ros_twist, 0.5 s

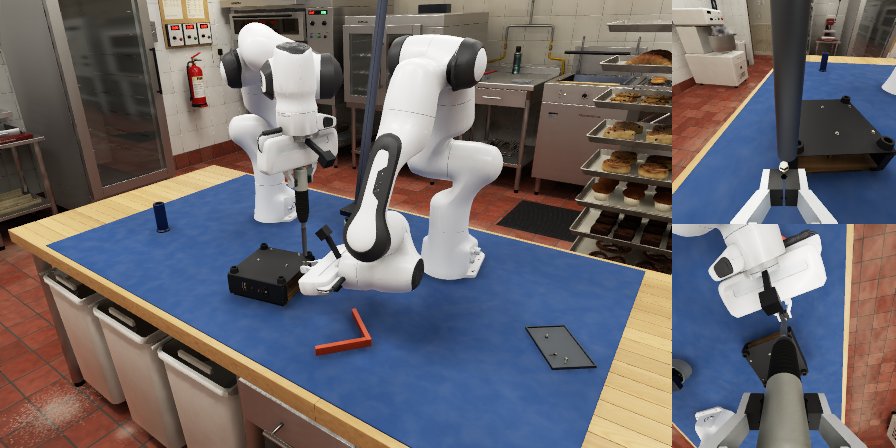R 491 190 371, 0 -1 -100, 98 -18 0, 30. L 491 196 148, 17 -97 -17, -98 -17 0, 2. Camera 1257 891 717, -72 -57 -40, -61 79 -3

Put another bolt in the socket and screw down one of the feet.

right_twist: {linear: {x: 0.005, y: -0.005, z: -0.036}, angular: {x: 0.00, y: 0.00, z: 0.00}}
right_gripper: {position: 0.000}
left_twist: {linear: {x: 0.000, y: 0.000, z: 0.000}, angular: {x: 0.00, y: 0.00, z: 0.00}}
left_gripper: {position: 0.000}
